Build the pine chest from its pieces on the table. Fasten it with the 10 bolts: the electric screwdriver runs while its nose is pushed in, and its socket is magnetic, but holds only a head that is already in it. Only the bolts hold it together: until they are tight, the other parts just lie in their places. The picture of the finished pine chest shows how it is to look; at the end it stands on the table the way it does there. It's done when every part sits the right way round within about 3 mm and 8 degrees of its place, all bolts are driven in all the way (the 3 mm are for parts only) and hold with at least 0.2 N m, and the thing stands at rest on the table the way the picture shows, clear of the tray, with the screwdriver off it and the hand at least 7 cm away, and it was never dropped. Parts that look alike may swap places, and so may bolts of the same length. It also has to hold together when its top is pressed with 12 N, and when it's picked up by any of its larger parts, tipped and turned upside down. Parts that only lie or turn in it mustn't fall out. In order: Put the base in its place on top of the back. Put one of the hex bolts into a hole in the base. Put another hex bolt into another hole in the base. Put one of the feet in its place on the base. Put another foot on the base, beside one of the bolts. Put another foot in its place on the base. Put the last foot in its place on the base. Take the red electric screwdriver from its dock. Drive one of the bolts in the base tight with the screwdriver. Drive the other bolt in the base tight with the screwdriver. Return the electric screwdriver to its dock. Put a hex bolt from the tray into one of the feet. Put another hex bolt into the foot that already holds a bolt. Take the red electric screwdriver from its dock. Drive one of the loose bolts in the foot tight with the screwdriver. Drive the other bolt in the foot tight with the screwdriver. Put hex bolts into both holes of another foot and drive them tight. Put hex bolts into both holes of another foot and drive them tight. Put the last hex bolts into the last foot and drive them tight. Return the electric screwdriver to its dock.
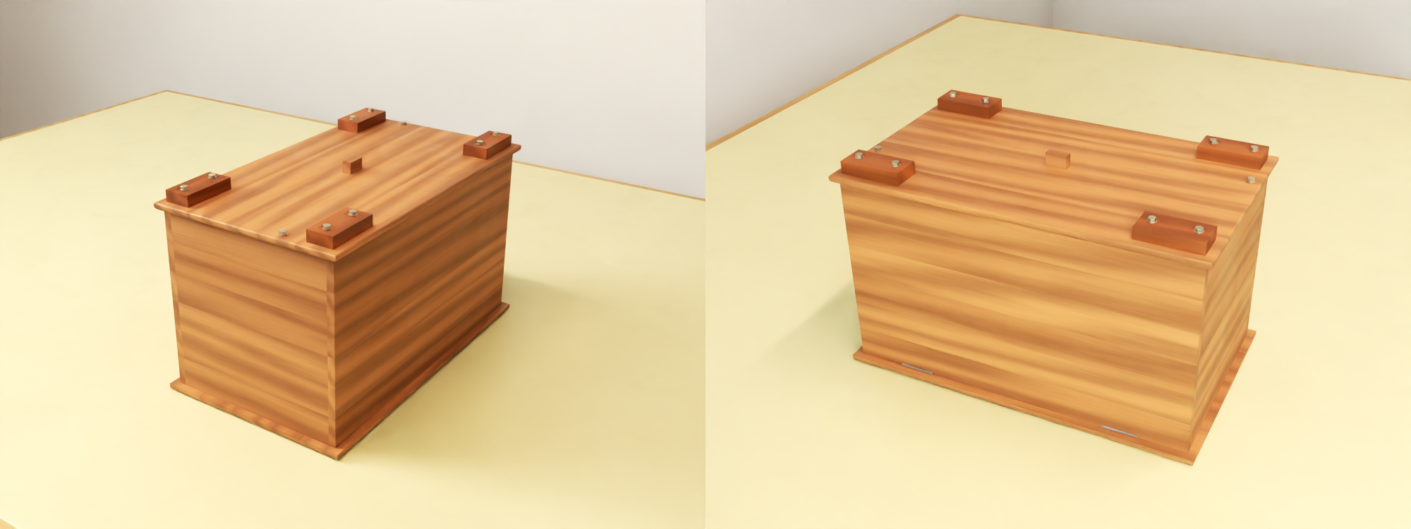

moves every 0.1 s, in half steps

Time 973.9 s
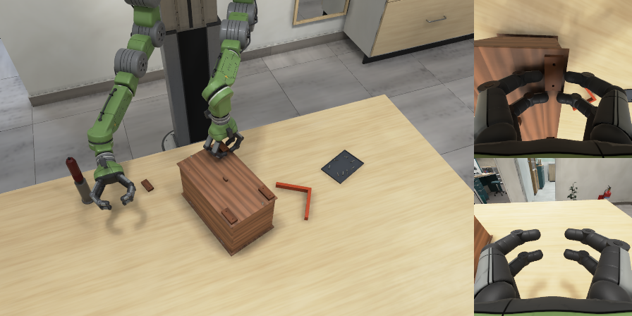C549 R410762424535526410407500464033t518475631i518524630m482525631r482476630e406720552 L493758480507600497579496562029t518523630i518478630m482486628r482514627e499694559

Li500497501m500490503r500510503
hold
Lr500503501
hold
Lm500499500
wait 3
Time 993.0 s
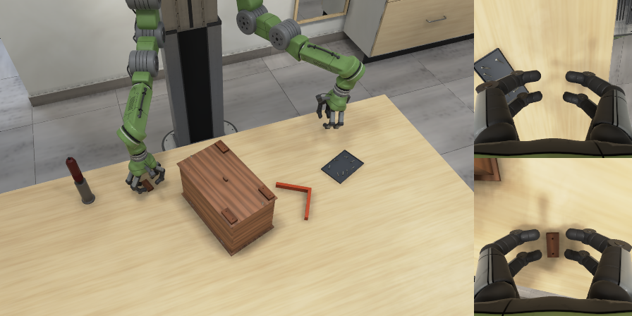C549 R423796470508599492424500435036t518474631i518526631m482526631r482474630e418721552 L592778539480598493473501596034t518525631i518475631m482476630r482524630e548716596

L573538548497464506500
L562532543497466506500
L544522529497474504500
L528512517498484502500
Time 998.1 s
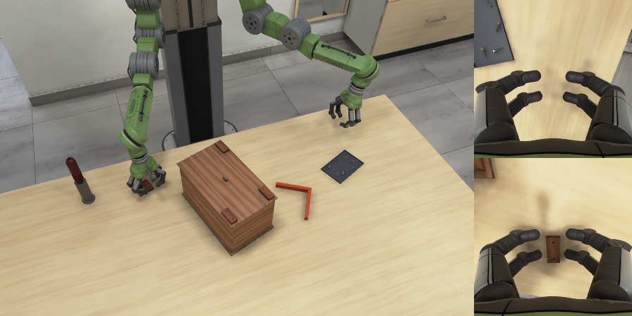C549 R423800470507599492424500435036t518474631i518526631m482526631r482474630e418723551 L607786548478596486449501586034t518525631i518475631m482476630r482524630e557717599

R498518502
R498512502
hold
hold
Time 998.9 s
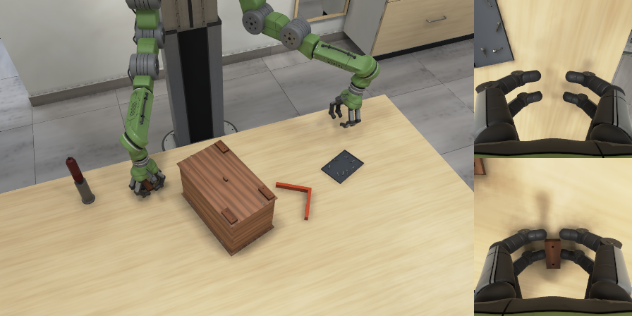C549 R423803470507599492424500435015t518485631i518516631m482518631r482481631e418724551 L607786548478596486449501586034t518525631i518475631m482476630r482524630e557717599

Rt500497499i500499498m500497498r500502498
Rt500500498i500497497m500494496r500506496
Ri500496497
Rt500505499i500494498m500491497r500509497
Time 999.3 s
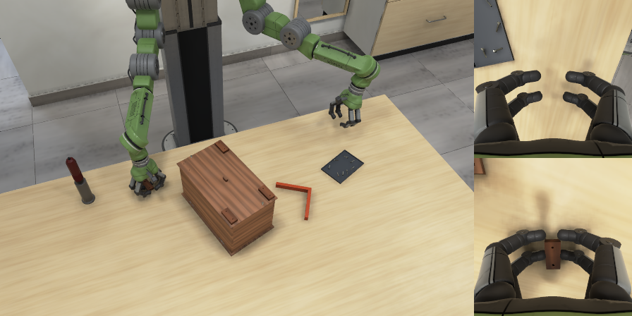C549 R423803470507599492424500435014t518484629i518513627m482517630r482481630e418724551 L607786548478596486449501586034t518525631i518475631m482476630r482524630e557717599

hold
hold
Rm500492496
hold
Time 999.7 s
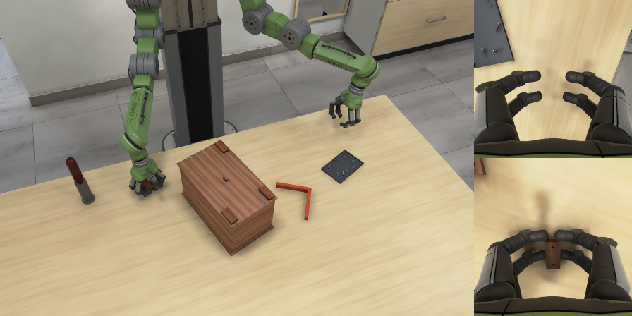C549 R423803470507599492424500435007t518487628i518510627m482517630r482482630e418724551 L607786548478596486449501586034t518525631i518475631m482476630r482524630e557717599

hold
hold
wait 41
Re501458484
Le503498496
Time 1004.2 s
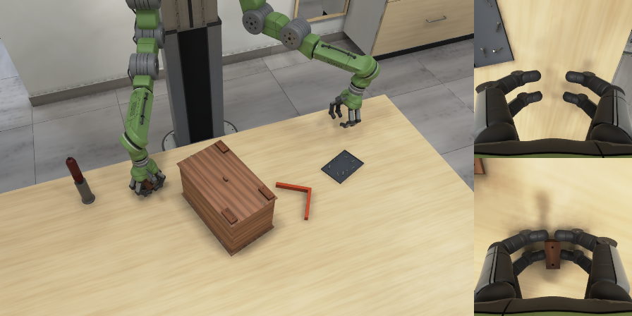C549 R423803470508599492424500435007t518487628i518510627m482517630r482482630e418721550 L607786548477596486449500586034t518525631i518475631m482476630r482524630e557717599

hold
hold
hold
hold
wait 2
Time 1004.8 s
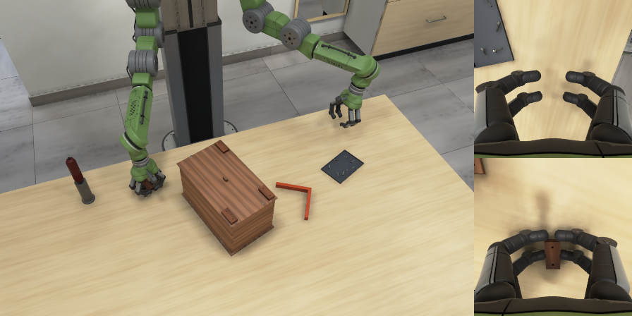C549 R423803470507599492424500435007t518487628i518510627m482517630r482482630e418719550 L607786548478596486449501586034t518525631i518475631m482476630r482524630e557717599

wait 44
R498494502
R498486502
R500468502e499506504
R500450502e501510508
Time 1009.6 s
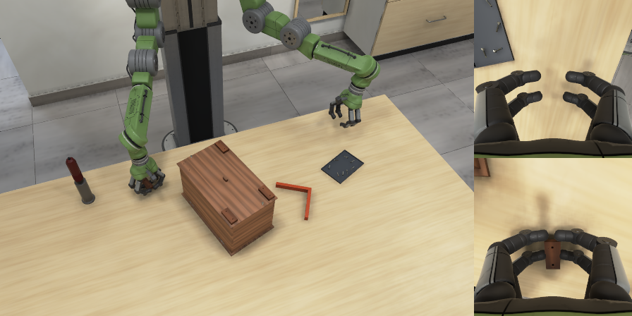C549 R423801470508599492424500435007t518487628i518510627m482517630r482482630e418719551 L607785548478596486449501586034t518525631i518475631m482476630r482524630e557717599

R502428500e501508506 Le503496496
R506408499
R512398498e505470493
R517398497
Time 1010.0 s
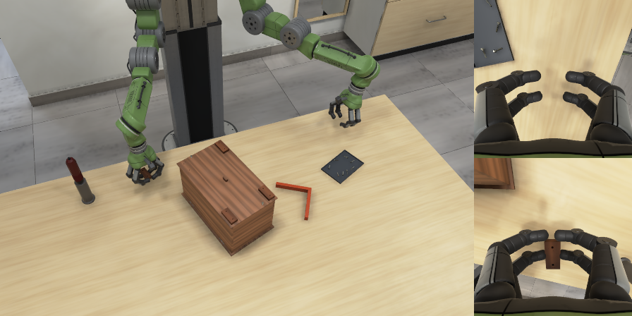C549 R425783469507599491424500435007t518487628i518510627m482517630r482482630e418717553 L607786548478596486449501586034t518525631i518475631m482476630r482524630e557717599

R525400494e511466484
R533402495502502500500
R542406493e518464477
R550412492502502498500e521468473
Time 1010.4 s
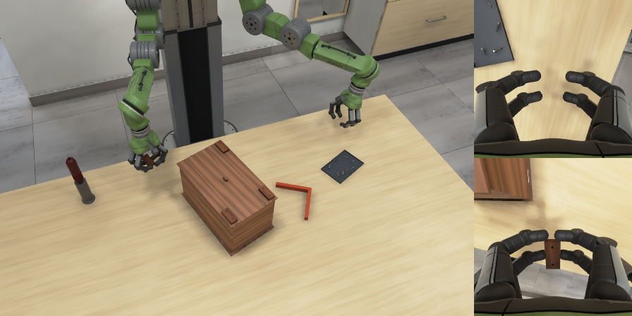C549 R431763468507599491424500435007t518487628i518510627m482517630r482482630e421710550 L607785548478596486449501586034t518525631i518475631m482476630r482524630e557717599

R561424488502502498500
R572436481500504500500e532468463
R580458479500504500500
R587476476
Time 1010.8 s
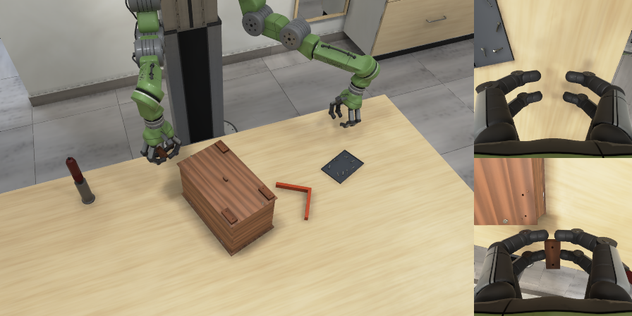C549 R446750464507599492422500437007t518487628i518510627m482517630r482482630e427704544 L607786548478596486449501586034t518525631i518475631m482476630r482524630e557718599

R583492477500502498500e540486464
R570508483500504498500e537506470 Le505492497
R548514490
R529512495498502500500
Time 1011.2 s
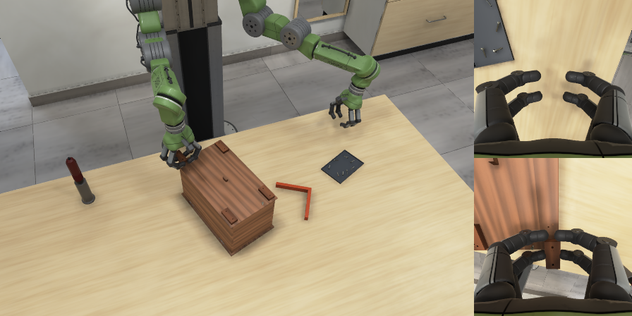C549 R461751460507599493421501439007t518487628i518510627m482517630r482482630e435703538 L607785547478596486449501586034t518525631i518475631m482476630r482524630e557717599

R510508500
R502502502
hold
hold
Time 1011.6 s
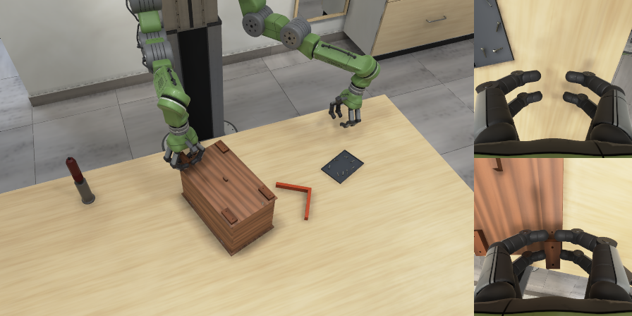C549 R463752460507599492421500439007t518487628i518510627m482517630r482482630e436703538 L607786548478596486449501586034t518525631i518475631m482476630r482524630e557717599

hold
hold
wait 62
R500504500
R502508498
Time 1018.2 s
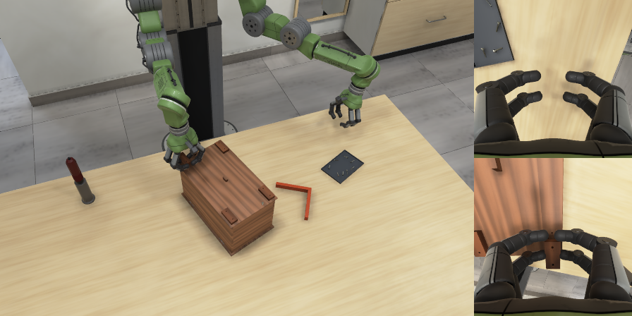C549 R463752459507599492421500439007t518487628i518510627m482517630r482482630e436703538 L607786548478596486449501586034t518525631i518475631m482476630r482524630e557717599

R505516495
R506522491500498498500
R505522493
R501514496
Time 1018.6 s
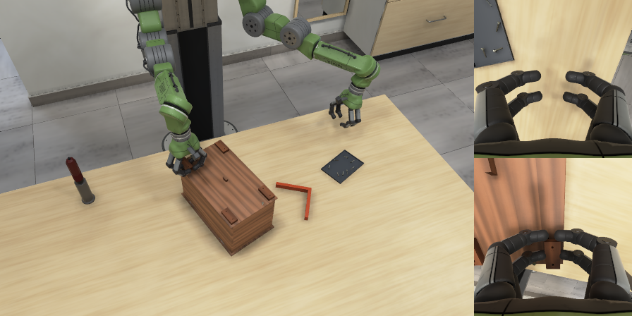C549 R465757457508599493421501438007t518487628i518510627m482517630r482482630e436705536 L607786548478596486449501586034t518525631i518475631m482476630r482524630e557717599

R500506502
R498500502
hold
hold
hold
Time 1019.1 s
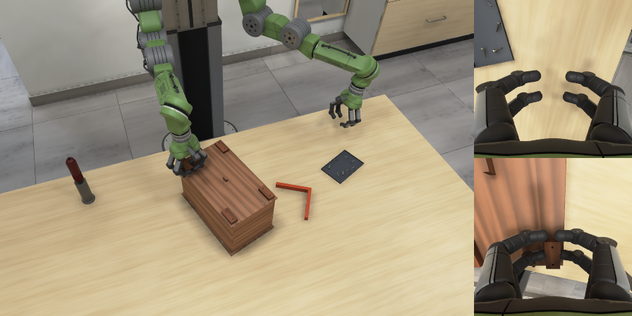C549 R465757457508599492421501438007t518487628i518510627m482517630r482482630e436705536 L607786548478596486449501586034t518525631i518475631m482476630r482524630e557717599

Re500480500
Le503498496
hold
hold
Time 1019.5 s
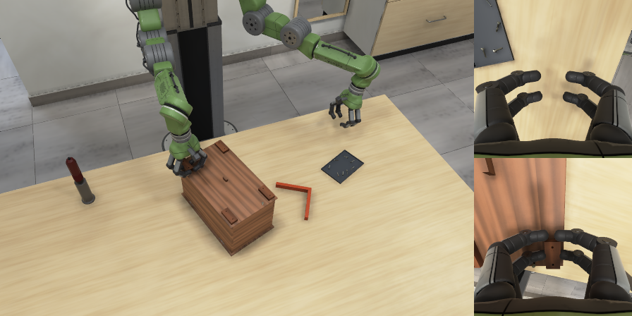C549 R465757457508599492421501438007t518487628i518510627m482517630r482482630e436703536 L607786548478596486449501586034t518525631i518475631m482476630r482524630e557717599

hold
hold
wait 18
R497500504
hold
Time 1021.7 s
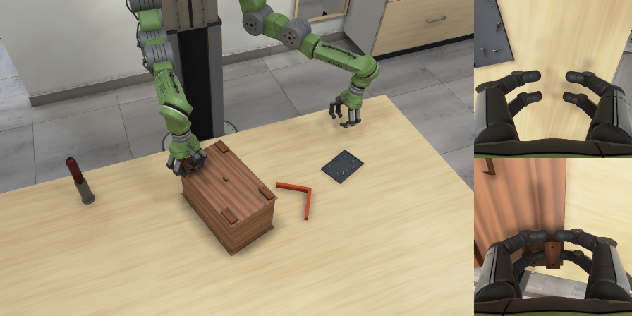C549 R465757458508599492421501438007t518487628i518510627m482517630r482482630e436703536 L607786548478596486449501586034t518525631i518475631m482476630r482524630e557717599

R500502502
hold
R498502502
R498502502
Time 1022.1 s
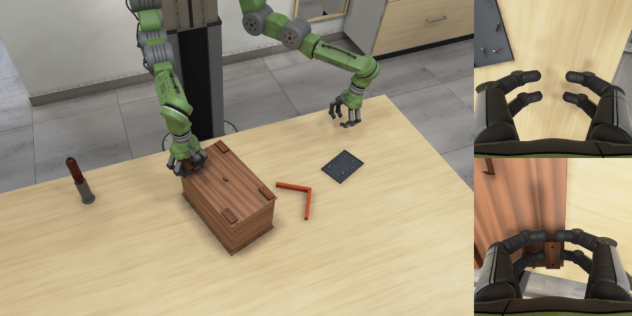C549 R465758457508599492421501438007t518487628i518510627m482517630r482482630e436704536 L607786548478596486449501586034t518525631i518475631m482476630r482524630e557717599

R498502502
R498500502
hold
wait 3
Re500474500
